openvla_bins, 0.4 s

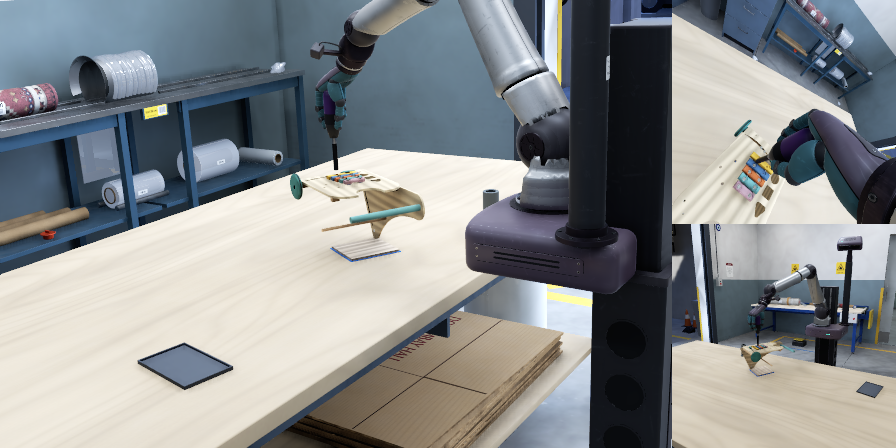R -8 -227 1913, 6 96 27, -58 -18 80, 26, tips 16 25 124, 21 66 126, 5 66 126, -13 59 122, -28 61 109. Base. Camera 622, -6 -96 -28

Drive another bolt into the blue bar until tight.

115 124 149 130 127 131 30 128 128 128 128 128 128 128 128 128 128 128 128 128 128 128 128 128 128
